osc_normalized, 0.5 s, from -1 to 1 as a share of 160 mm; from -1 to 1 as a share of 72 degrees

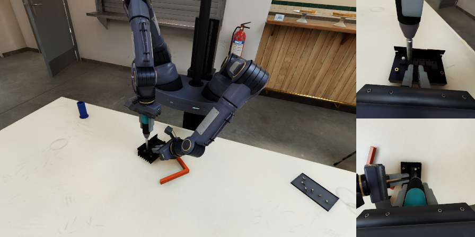R 453 -87 911, 2 0 -100, -18 -98 0, 33. L 450 -45 795, -25 -79 -56, -95 30 0, 11. Base. Camera 1037 223 1420, -78 -24 -57, -33 94 6

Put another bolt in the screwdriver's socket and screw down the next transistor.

[0.001, 0.001, 0.036, 0.000, 0.000, 0.000, 1.00, 0.000, 0.000, 0.000, 0.000, 0.000, 0.000, 0.80, 0.000, 0.000, 0.000]
